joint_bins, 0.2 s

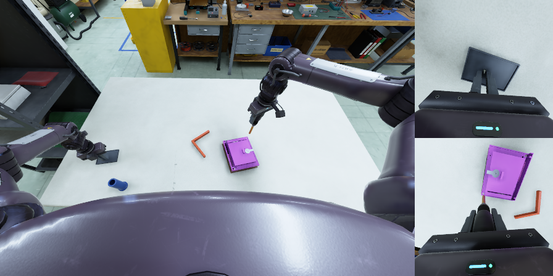R joints 91 43 -102 87 -77 1 107, 533 -230 220, 3 2 -100, -46 89 0, 34. L joints 55 61 -96 46 -52 12 -77, 414 586 15, 0 -1 -100, 39 -92 0, 10. Torso joints 822. Base. Head 0 60. Camera 123 1 756, 50 0 -87, 0 -100 0

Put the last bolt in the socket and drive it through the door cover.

128 128 128 128 128 128 128 0 128 128 128 128 128 128 128 0 128 128 128 128 128 128
